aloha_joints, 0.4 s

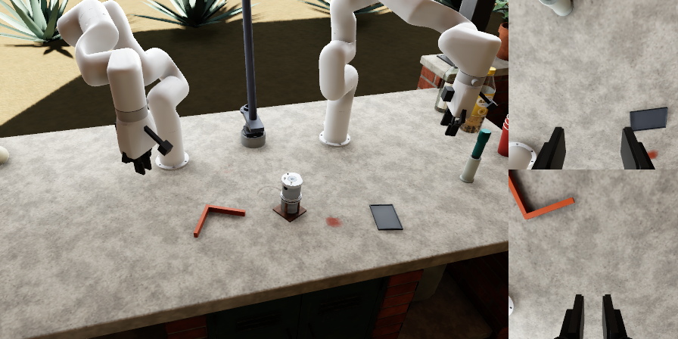R joints 56 -37 -54 127 -30 78 -32, 431 -411 270, 0 0 -100, 72 -69 0, 17. L joints -43 -8 11 120 5 72 36, 426 532 258, -3 -8 -100, 93 -36 0, 52. Camera 1367 -335 930, -77 19 -61, 24 97 0
[-0.742, -0.139, 0.198, 2.090, 0.084, 1.256, 0.625, 0.58, 0.972, -0.642, -0.945, 2.218, -0.520, 1.369, -0.562, 0.19]

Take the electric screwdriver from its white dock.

[-0.813, -0.001, 0.115, 1.917, 0.025, 1.250, 0.720, 0.58, 0.972, -0.642, -0.945, 2.218, -0.520, 1.369, -0.562, 0.19]
